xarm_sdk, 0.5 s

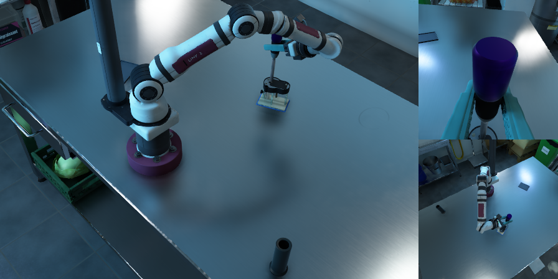R 454 -61 225, 8 88 -47, 100 -9 0, 29. Camera -563 -808 1102, 48 49 -73, 72 -70 1
arm.set_servo_cartesian([453.6, -61.1, 225.0, 179.5, -61.8, 85.4])
arm.set_gripper_position(311)

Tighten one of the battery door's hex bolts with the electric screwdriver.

arm.set_servo_cartesian([453.0, -65.2, 225.1, 179.5, -61.8, 85.4])
arm.set_gripper_position(0)
